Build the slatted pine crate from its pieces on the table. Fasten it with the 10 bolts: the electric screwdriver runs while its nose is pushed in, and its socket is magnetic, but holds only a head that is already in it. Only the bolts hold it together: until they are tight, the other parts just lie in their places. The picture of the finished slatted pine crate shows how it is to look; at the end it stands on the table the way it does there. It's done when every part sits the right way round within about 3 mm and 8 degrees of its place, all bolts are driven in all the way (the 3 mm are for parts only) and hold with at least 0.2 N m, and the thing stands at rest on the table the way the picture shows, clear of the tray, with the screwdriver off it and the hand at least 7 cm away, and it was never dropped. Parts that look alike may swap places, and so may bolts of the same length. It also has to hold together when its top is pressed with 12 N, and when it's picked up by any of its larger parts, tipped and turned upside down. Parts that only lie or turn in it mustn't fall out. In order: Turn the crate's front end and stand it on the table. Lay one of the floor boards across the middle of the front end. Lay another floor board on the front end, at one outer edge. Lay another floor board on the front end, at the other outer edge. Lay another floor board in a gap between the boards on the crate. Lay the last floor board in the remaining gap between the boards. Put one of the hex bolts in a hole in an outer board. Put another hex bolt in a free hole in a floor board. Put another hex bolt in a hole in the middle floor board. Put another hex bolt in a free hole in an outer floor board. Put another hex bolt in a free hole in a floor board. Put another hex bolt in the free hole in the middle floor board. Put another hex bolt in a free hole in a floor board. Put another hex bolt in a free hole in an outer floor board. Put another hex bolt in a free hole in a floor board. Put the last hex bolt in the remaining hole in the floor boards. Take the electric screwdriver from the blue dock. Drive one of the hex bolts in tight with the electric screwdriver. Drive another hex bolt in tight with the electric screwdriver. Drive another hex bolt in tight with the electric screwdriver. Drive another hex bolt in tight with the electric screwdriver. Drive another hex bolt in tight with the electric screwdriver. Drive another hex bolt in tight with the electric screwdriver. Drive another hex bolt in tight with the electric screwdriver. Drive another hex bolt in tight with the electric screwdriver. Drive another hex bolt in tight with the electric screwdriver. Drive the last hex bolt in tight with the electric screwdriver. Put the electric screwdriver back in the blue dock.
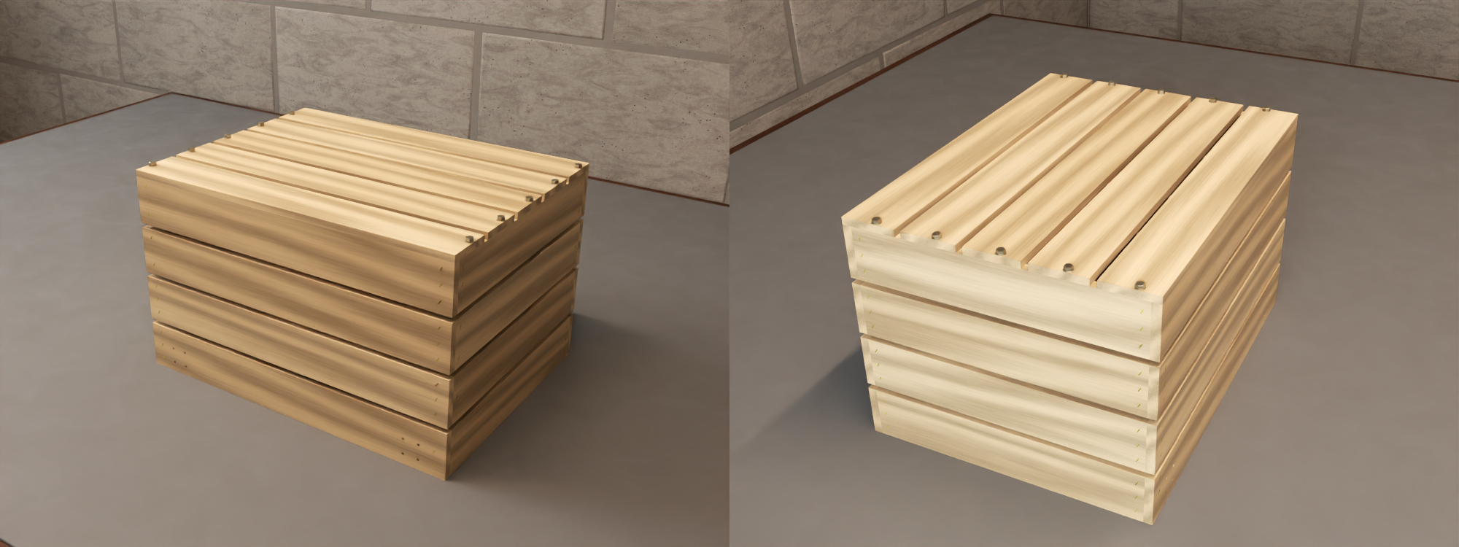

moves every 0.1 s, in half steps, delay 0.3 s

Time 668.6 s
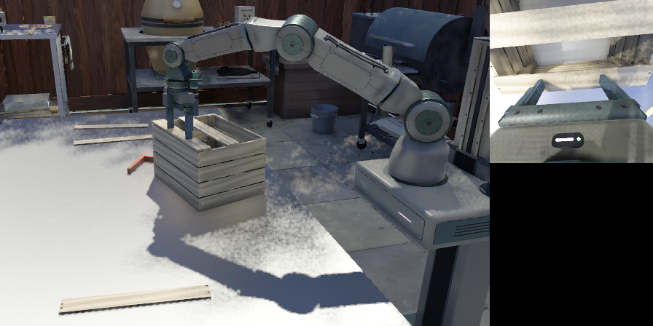C522 R453617598499600500558500419110e534541568

hold
R502506499
hold
R500504497
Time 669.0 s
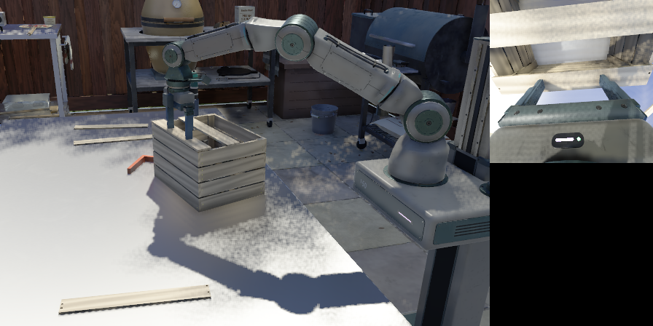C522 R453617598499600500558500419110e534541568

R500496497
R500488497
R500482500498500501500
R500482500
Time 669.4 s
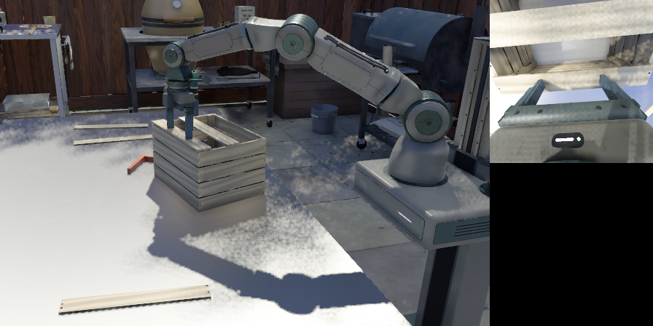C522 R453617598499600499558500419110e534541568

R500486500
R500490500
R500492500
hold
